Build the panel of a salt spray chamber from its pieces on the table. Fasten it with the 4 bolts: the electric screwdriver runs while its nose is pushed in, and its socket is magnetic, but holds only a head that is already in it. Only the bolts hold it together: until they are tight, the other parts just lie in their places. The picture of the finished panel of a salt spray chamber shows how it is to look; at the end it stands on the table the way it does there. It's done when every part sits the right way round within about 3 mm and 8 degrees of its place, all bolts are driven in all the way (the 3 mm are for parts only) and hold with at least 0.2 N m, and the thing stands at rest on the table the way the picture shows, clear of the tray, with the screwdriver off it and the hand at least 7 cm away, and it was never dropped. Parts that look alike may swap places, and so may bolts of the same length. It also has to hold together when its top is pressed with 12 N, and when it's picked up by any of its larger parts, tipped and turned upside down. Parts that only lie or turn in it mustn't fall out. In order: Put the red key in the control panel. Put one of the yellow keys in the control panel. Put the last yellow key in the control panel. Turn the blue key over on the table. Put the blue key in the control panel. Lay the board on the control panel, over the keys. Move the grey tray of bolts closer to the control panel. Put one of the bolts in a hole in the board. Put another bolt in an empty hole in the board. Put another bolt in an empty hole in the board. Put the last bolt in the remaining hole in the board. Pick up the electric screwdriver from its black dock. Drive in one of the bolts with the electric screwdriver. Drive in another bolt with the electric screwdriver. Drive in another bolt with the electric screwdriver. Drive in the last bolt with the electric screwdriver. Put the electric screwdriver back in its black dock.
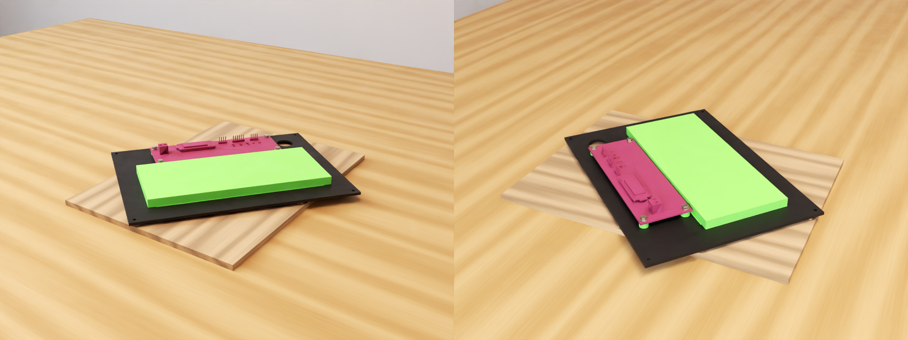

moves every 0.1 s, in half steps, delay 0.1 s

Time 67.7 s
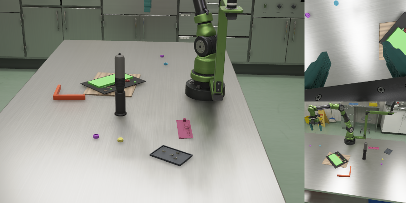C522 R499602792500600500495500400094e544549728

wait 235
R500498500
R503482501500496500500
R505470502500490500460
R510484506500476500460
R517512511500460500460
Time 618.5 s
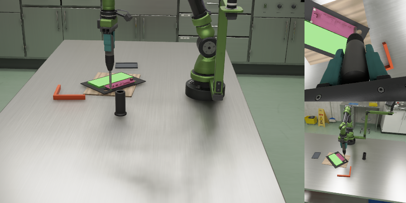C522 R459627708500600499480499402037e534548705

hold
R500502500
hold
hold
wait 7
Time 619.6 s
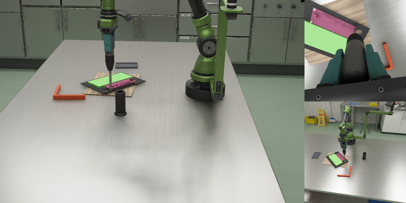C522 R459627708500600499480499402037e534548705

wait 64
R500504500
hold
hold
hold
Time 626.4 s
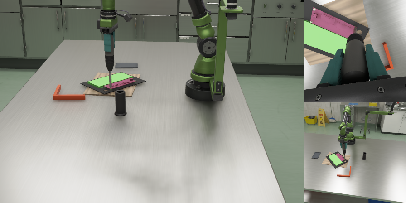C522 R459627708500600499480499402037e534548705

hold
hold
hold
hold
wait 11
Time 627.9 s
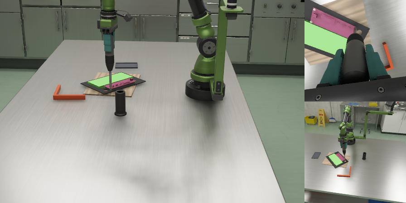C522 R459627708500600499480499402037e534548705

hold
hold
hold
hold
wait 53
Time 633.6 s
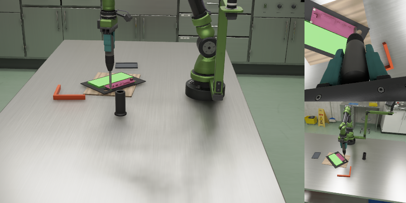C522 R459627708500600499480499402037e534548705

hold
hold
hold
hold
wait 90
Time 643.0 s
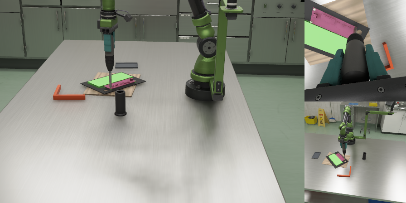C522 R459627708500600499480499402037e534548705

hold
hold
hold
hold
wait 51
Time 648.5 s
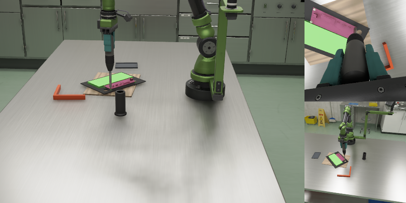C522 R459627708500600499480499402037e534548705

hold
hold
hold
hold
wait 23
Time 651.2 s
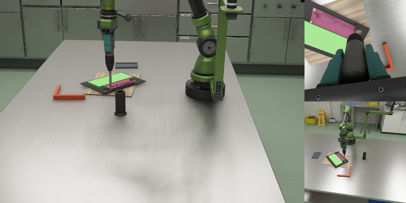C522 R459627708500600499480499402037e534548705

hold
hold
hold
hold
R500502500
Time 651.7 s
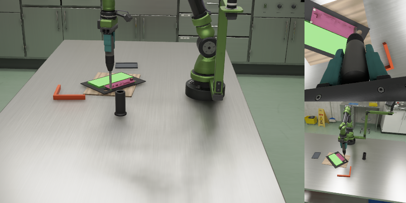C522 R459628708500600499480499402037e534548705

hold
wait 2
R500500500
R500490500
R500478500
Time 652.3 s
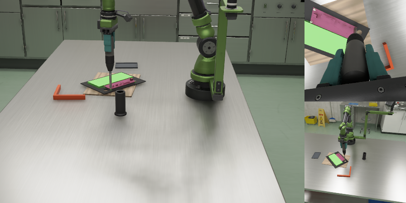C522 R459628708500600499480499402037e534548705

R500470500
R498468501
R496474500
R497482499
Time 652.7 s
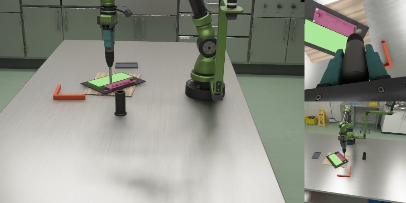C522 R459623708500600499480499402037e535548705

R497490499
R496492500
hold
hold
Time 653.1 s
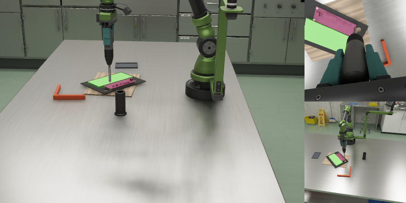C522 R458621708500600499480499402037e535548705

hold
hold
hold
hold
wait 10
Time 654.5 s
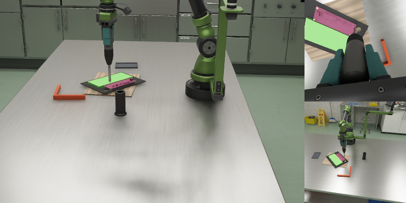C522 R458621708500600499480499402037e535548705

hold
hold
hold
hold
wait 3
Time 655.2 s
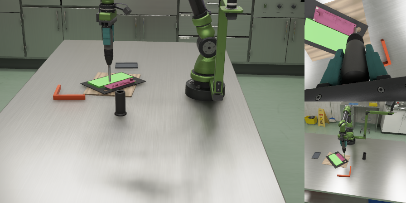C522 R458621708500600499480499402037e535548705

hold
hold
hold
hold
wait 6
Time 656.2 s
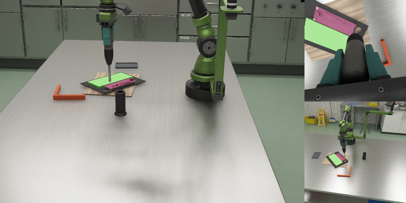C522 R458621708500600499480499402037e535548705

hold
hold
hold
hold
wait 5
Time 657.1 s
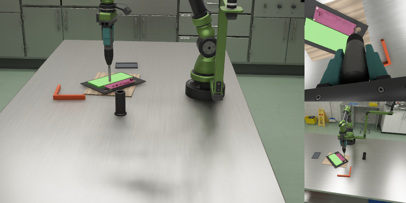C522 R458621708500600499480499402037e535548705

hold
hold
hold
hold
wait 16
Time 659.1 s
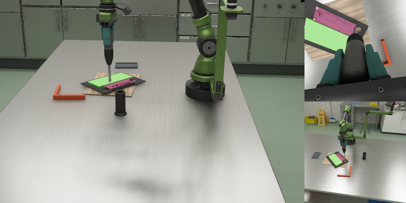C522 R458621708500600499480499402037e535548705

hold
hold
hold
hold
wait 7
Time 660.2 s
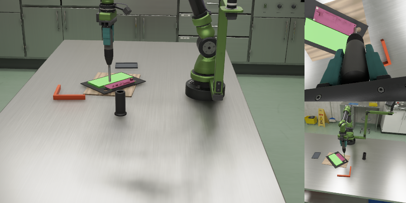C522 R458621708500600499480499402037e535548705

hold
hold
hold
hold
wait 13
